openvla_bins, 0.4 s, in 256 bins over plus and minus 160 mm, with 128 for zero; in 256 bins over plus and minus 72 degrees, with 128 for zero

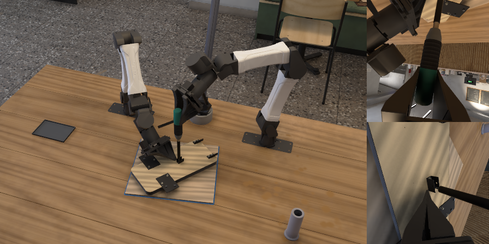R -34 133 1566, 48 88 2, 47 -24 -85, 0. L -15 -6 1445, -67 74 -9, 61 48 -63, 30. Camera 1150, 1 -77 -64

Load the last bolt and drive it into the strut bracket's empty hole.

128 128 128 128 128 128 0 127 131 131 128 129 127 67
